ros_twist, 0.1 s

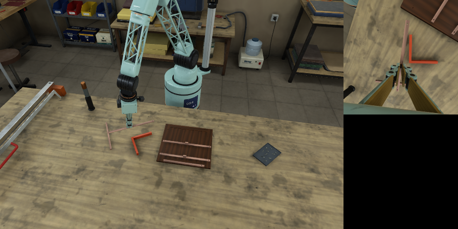R 297 -540 109, -13 -8 -99, 96 -25 -11, 6. Base. Camera 1259 -735 1120, -64 32 -70, 45 89 0

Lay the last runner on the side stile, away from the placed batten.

twist: {linear: {x: 0.092, y: 0.217, z: -0.002}, angular: {x: -0.16, y: 0.07, z: -0.34}}
gripper: {position: 0.000}
cmd_vel: {linear: {x: 0.000, y: 0.000}, angular: {z: 0.00}}
